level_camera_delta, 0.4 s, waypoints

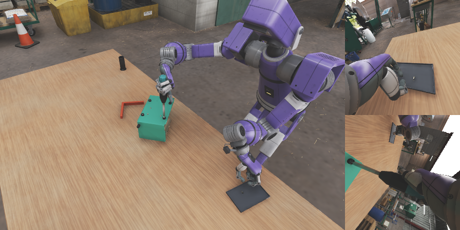R -79 556 787, -69 36 -63, 69 7 -72, 0, tips 65 96 78, 21 32 78, 5 29 72, -11 24 53. L 297 820 527, -14 96 -23, -87 -1 50, 3, tips 18 -34 106, 18 -60 108, 6 -43 74, -10 -40 66. Base. Camera 845, 0 65 76, 100 0 0

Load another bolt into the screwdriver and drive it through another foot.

R500502500500500499500t500499501i501501492m501501494r500503498 L499500500500500500499t500499500i500501500m500500499r500500500 B500500500
